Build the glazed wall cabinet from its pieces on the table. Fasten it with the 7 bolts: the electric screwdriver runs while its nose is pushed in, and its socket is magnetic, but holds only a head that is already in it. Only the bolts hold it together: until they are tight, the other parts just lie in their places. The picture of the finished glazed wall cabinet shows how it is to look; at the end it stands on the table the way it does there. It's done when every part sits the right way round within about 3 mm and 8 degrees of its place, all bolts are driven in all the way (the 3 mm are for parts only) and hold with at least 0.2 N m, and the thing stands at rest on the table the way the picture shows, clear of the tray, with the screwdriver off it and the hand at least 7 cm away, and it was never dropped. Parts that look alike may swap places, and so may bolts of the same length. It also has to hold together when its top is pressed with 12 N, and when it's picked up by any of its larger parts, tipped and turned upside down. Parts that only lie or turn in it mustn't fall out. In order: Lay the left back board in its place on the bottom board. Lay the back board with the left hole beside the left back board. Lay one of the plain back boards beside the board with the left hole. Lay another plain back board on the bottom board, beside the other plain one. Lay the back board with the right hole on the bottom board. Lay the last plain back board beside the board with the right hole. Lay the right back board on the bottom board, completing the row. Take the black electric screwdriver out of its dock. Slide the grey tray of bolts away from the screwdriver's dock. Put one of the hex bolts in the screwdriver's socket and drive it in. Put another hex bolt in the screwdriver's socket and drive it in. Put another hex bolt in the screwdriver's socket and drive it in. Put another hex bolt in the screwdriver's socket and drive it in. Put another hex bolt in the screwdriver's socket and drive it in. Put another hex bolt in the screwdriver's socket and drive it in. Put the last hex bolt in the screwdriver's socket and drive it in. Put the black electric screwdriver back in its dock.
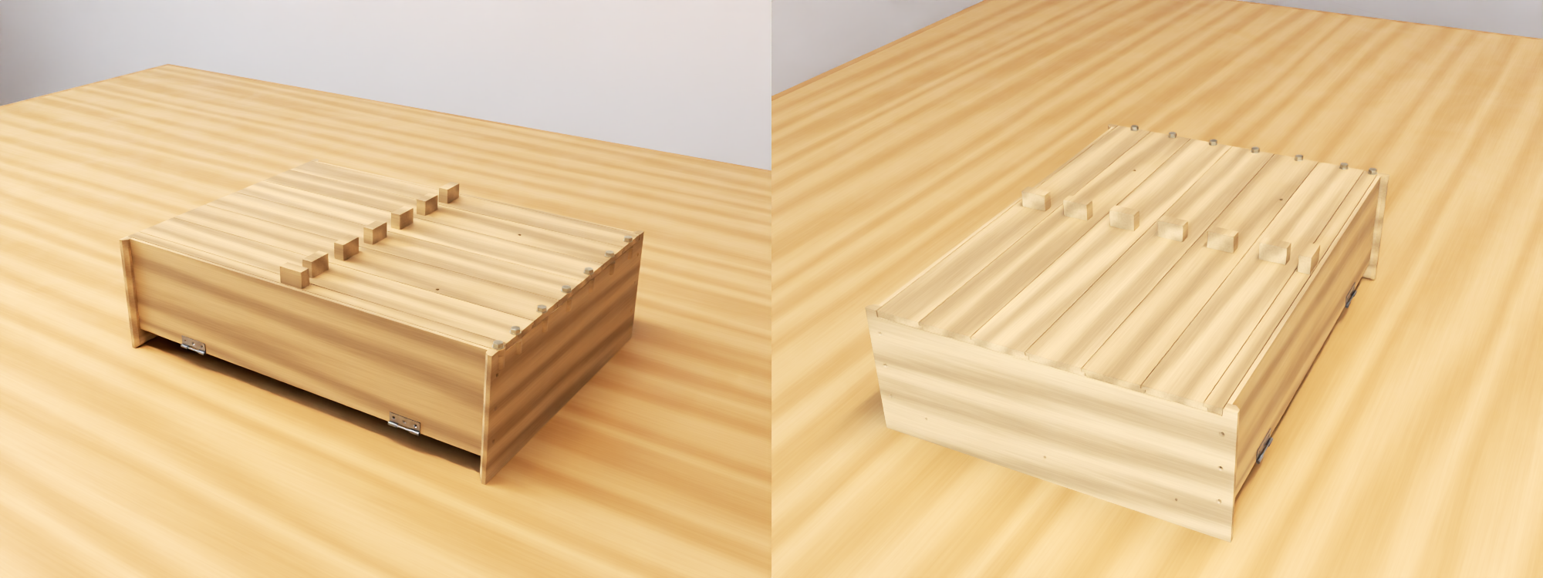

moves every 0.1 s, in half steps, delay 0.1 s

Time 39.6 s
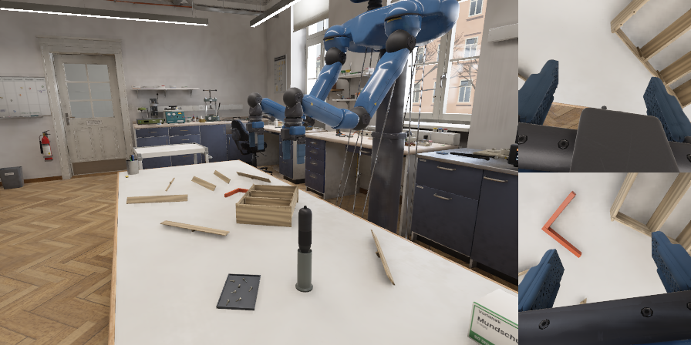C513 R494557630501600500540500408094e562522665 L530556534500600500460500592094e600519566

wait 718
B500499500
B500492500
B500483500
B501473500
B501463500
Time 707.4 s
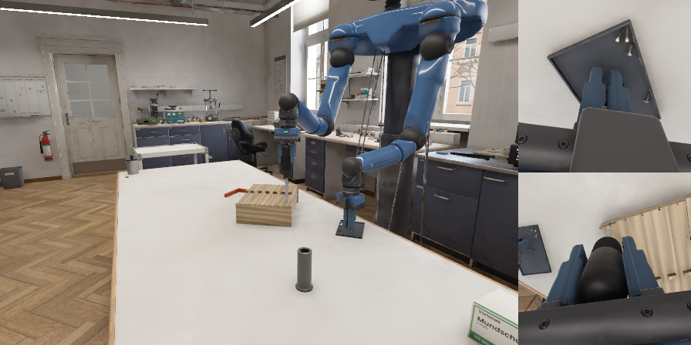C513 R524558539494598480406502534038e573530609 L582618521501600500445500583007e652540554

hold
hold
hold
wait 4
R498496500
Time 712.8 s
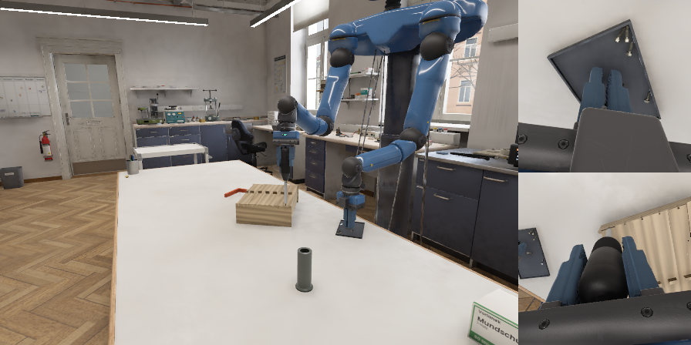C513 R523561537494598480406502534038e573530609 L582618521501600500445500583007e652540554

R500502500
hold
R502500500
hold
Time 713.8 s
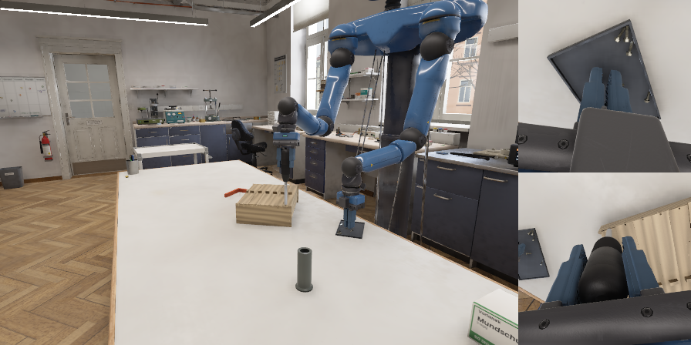C513 R523562537494598480406501534038e573530609 L582618521501600500445500583007e652540554

hold
hold
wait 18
R502498498
hold
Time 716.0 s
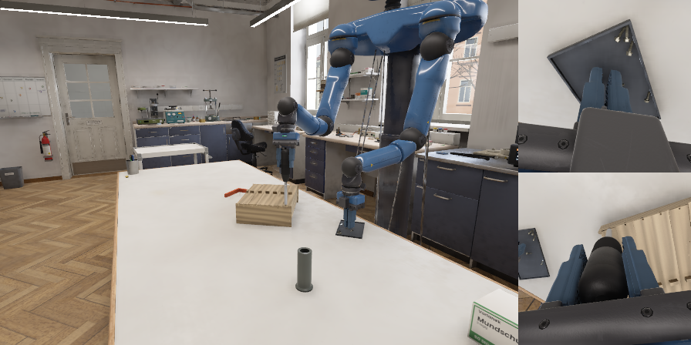C513 R523562537495598480406502534038e573530609 L582618521501600500445500583007e652540554

hold
hold
R500498502
hold
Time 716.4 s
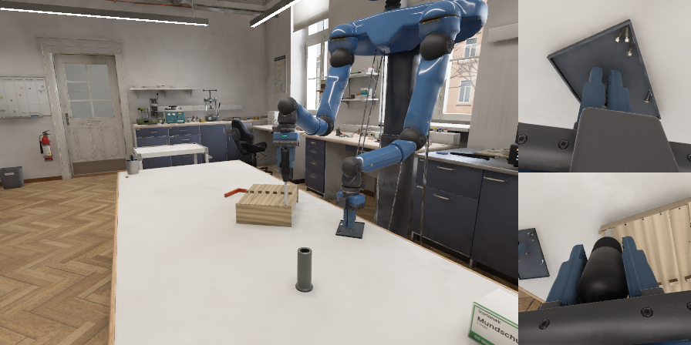C513 R523562537495598480406502534038e573530609 L582618521501600500445500583007e652540554

hold
R500498500
R500498498
hold
hold
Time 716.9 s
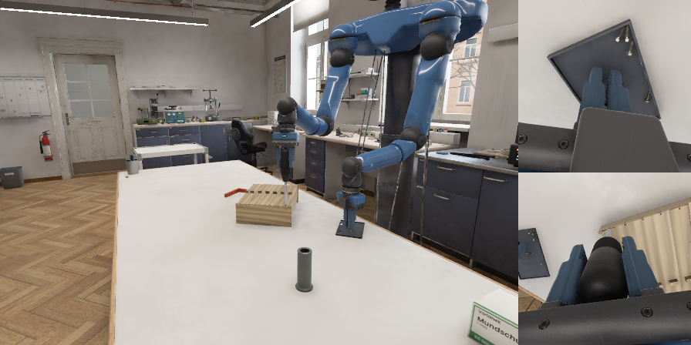C513 R522562537495598480406502534038e573529609 L582618521501600500445500583007e652540554

hold
R500498502
hold
hold
R502498500
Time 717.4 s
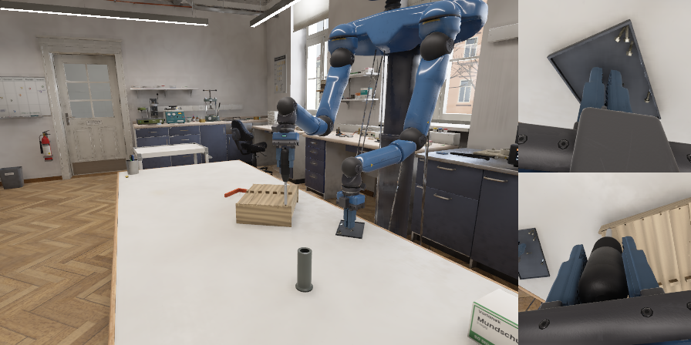C513 R522562537495598480406502534038e573529609 L582618521501600500445500583007e652540554

hold
hold
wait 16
R502494502
R502492502
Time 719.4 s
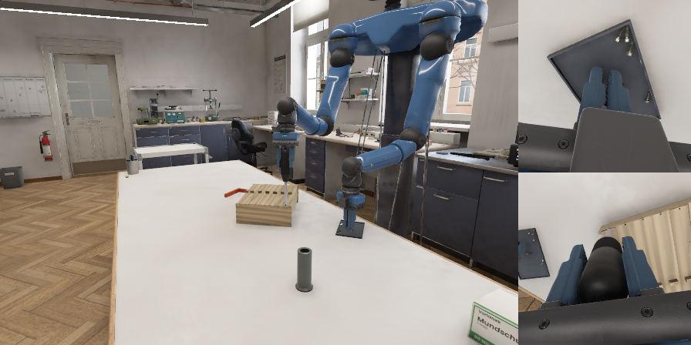C513 R523562537495598480406502534038e573530609 L582618521501600500445500583007e652540554

hold
R500494498
R500496498
R502498498
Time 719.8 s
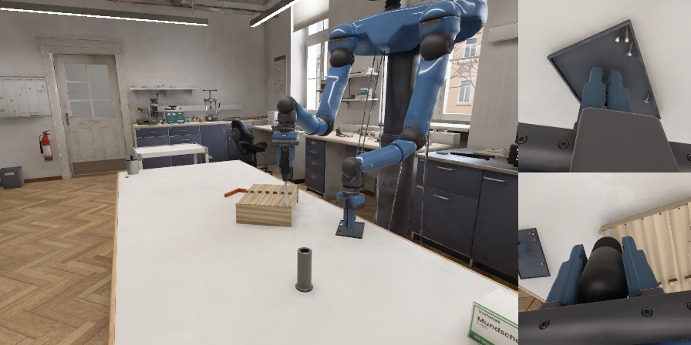C513 R522562537495598480406502534038e573529609 L582618521501600500445500583007e652540554

R502500500
R502500502
R502500502
hold
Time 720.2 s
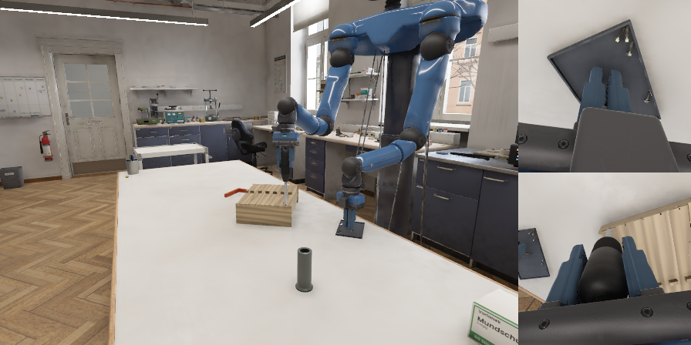C513 R523562537495598480406502534038e573530609 L582618521501600500445500583007e652540554

R502500500
R500500500
hold
hold
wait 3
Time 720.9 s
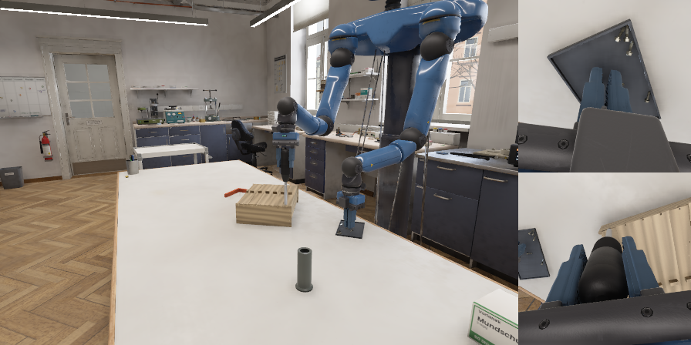C513 R522562537495598480406502534038e573529609 L582618521501600500445500583007e652540554

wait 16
R500498502
hold
R498500500
R500500498
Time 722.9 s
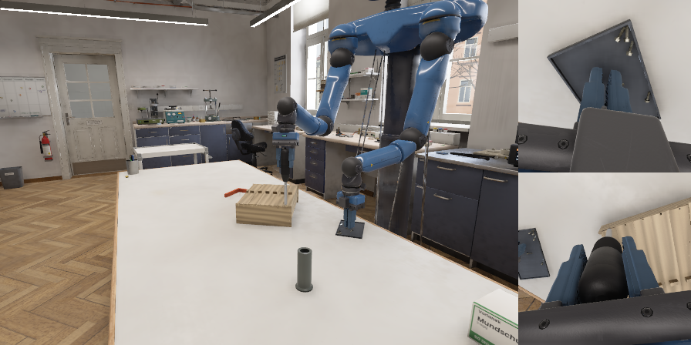C513 R522562537495598480406502534038e573529609 L582618521501600500445500583007e652540554

R502500498
R504500498
R504500500
R502498502
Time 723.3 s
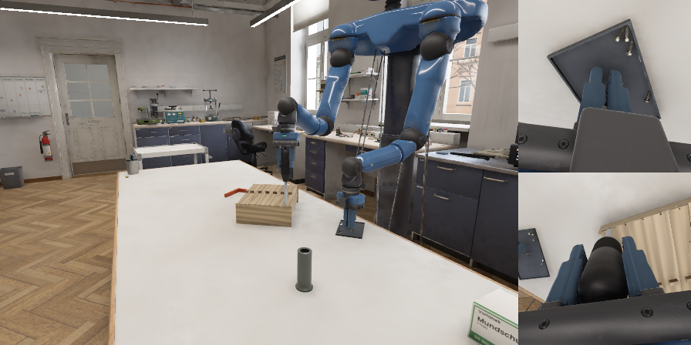C513 R523562537494598480406501534038e573530609 L582618521501600500445500583007e652540554

hold
R500498502
R498498500
hold
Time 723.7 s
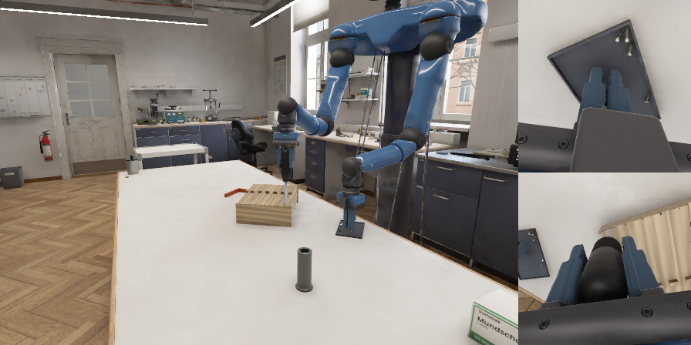C513 R522562537495598480406502534038e573530609 L582618521501600500445500583007e652540554

hold
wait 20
R502494502
R502492502
hold
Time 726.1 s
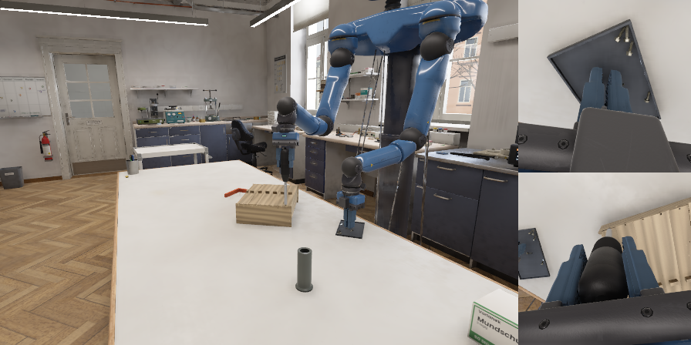C513 R522562537495598480406502534037e573530609 L582618521501600500445500583007e652540554

hold
R502496502
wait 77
R500496500
hold
hold
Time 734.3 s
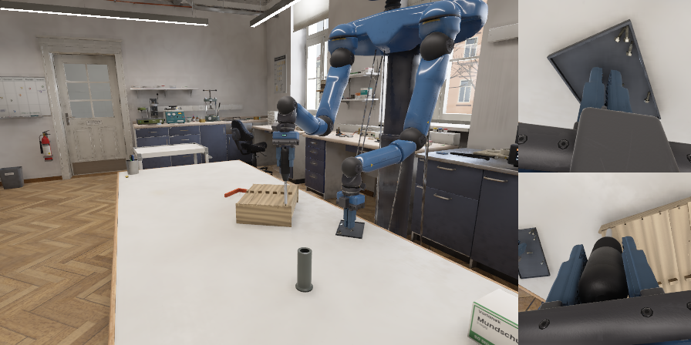C513 R522562537495598480406502534037e573529609 L582618521501600500445500583007e652540554

hold
R502498500
R502500500
hold
R500498500
R500498500
R502498502
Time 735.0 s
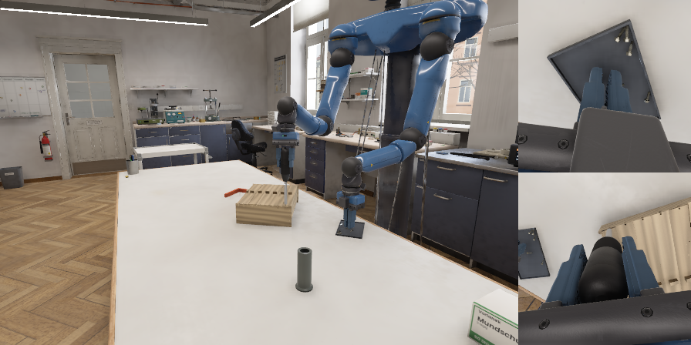C513 R522562537495598480406502534037e573529609 L582618521501600500445500583007e652540554

hold
hold
R502498500
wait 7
R500498500500500498500
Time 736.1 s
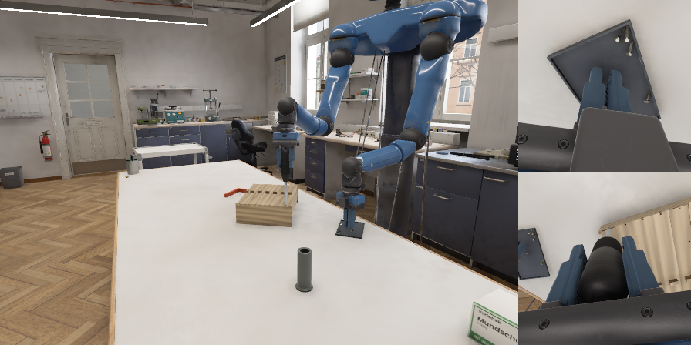C513 R523562537495598480406502534037e573530609 L582618521501600500445500583007e652540554

hold
R502498502
hold
hold
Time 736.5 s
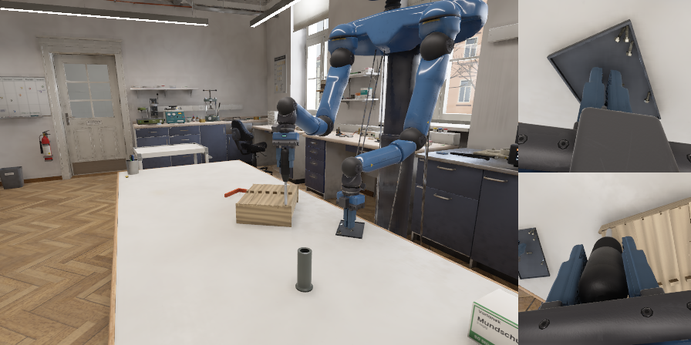C513 R522562537495598480406502534037e573530609 L582618521501600500445500583007e652540554

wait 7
R502498500
R502496498
hold
R502496500
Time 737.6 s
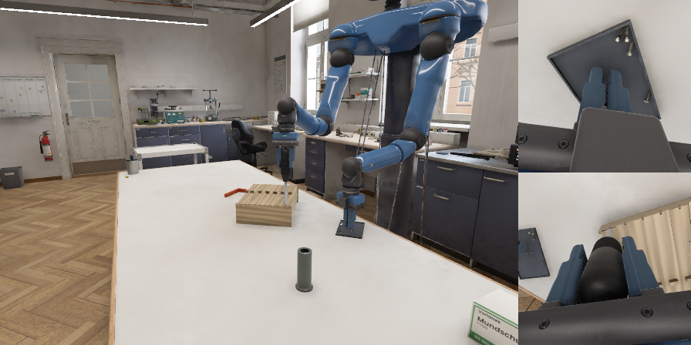C513 R523562537495598480406502534037e573529609 L582618521501600500445500583007e652540554

hold
R500496502
R500496500
R498496498
hold
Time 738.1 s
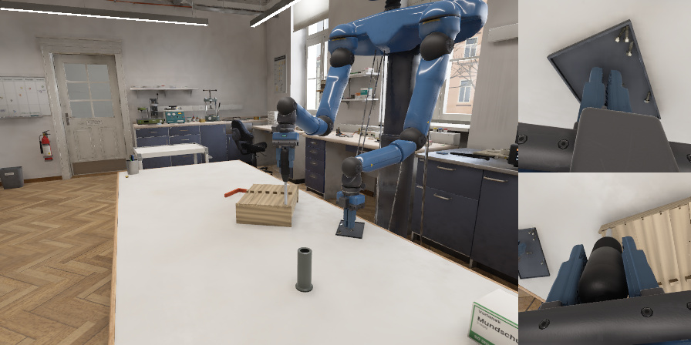C513 R522562537495598480406502534037e573529609 L582618521501600500445500583007e652540554

R500496498
R502496500
R502496502
hold
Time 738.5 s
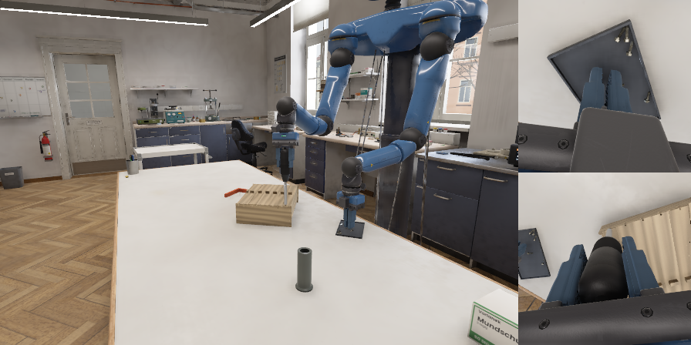C513 R522562537495598480406503534037e573529608 L582618521501600500445500583007e652540554

hold
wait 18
R502494502
R502492502
R502492502
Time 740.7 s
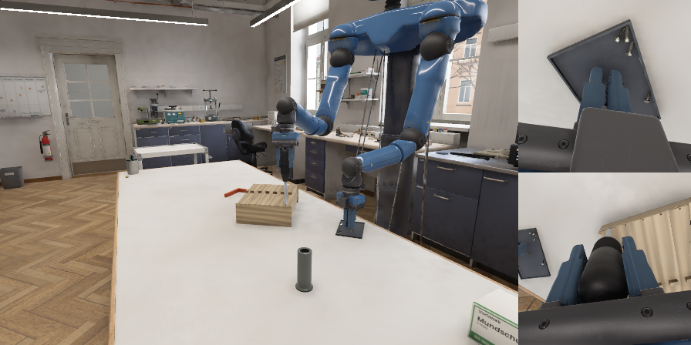C513 R522562537495598480406503534037e573529609 L582618521501600500445500583007e652540554

hold
hold
R502496500
hold
hold
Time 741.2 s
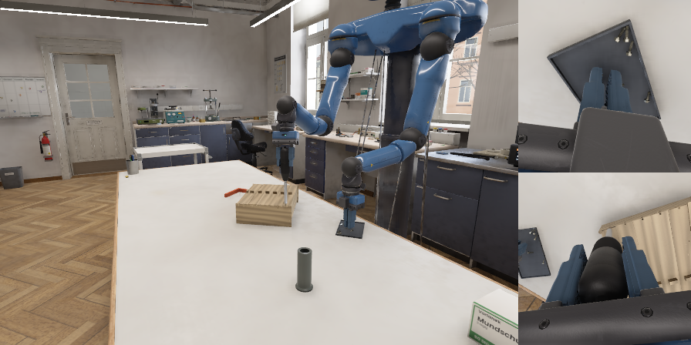C513 R522561537495598480406502534037e573529609 L582618521501600500445500583007e652540554

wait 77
R500498500
R500500500
R500500500
hold
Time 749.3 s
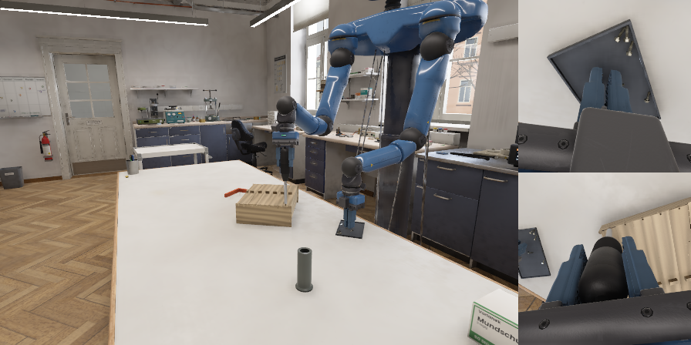C513 R522562537496598480406503534037e572529608 L582618521501600500445500583007e652540554

R502498500
R502498502
R502500502
hold
R502498500
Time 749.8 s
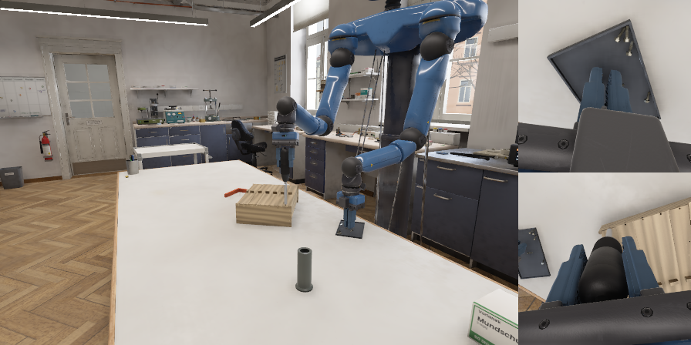C513 R522562537495598480406503534037e573529609 L582618521501600500445500583007e652540554

hold
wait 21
R500498500
R498498500
R500498500
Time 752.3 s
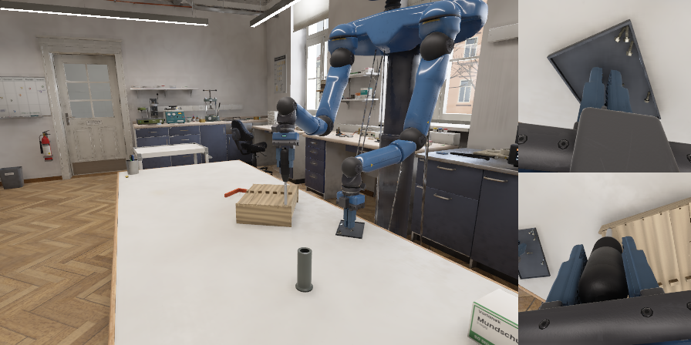C513 R522562537496598480406503534037e572529609 L582618521501600500445500583007e652540554

R502498498
hold
hold
R504496502
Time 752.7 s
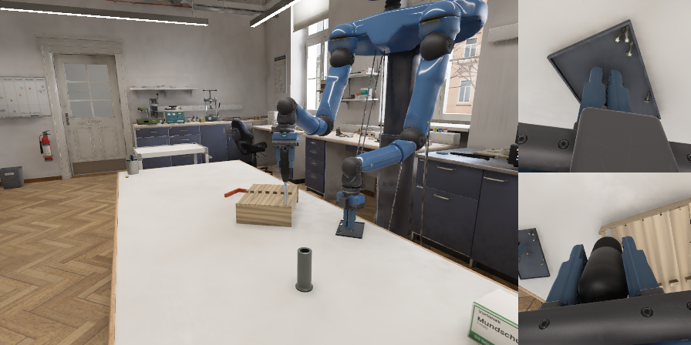C513 R522562537495598480406502534037e573529608 L582618521501600500445500583007e652540554

hold
R502496502
R500496502
R498498500500500498500
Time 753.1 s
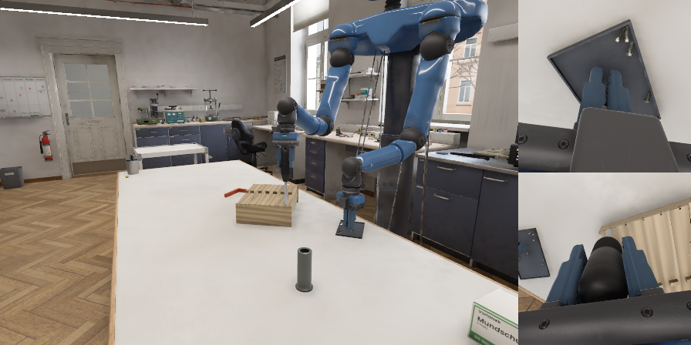C513 R522562537495598480406502534037e573529609 L582618521501600500445500583007e652540554

R500498498
hold
hold
hold
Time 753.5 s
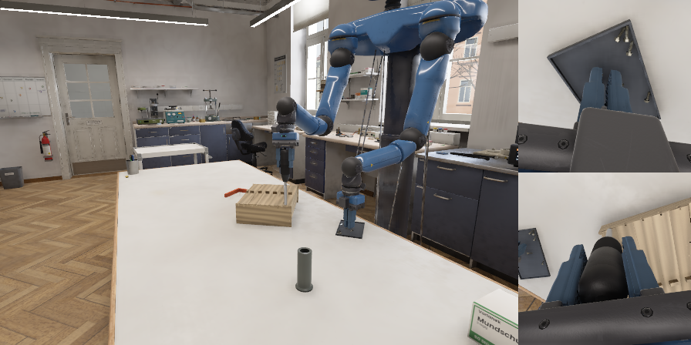C513 R522562537495598480406503534037e572529608 L582618521501600500445500583007e652540554

hold
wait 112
R502500500
hold
R502500500
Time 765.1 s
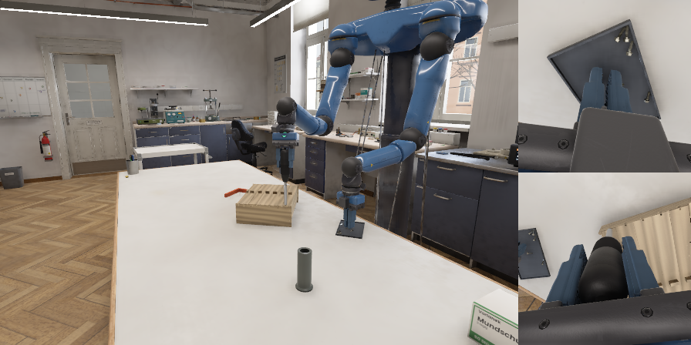C513 R522562537495598480406502534037e573529608 L582618521501600500445500583007e652540554

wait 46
R502504500
R500510500
R500514500
R500514500
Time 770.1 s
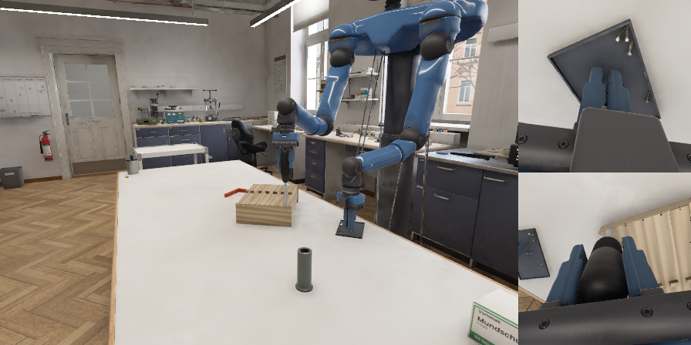C513 R522563537495598480406502534037e573529609 L582618521501600500445500583007e652540554

hold
R502512500
hold
R500514500500502498500
